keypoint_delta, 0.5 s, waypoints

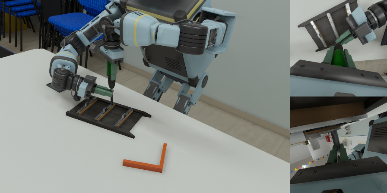R -97 625 1093, 98 20 -8, 8 -1 100, 10. L -93 541 1090, 1 100 0, -53 0 85, 31. Base. Camera 1461, 4 50 87, 100 -8 0

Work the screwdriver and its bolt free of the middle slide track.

R500500466503500578489500558 L501502500510500474478500526 B500500500
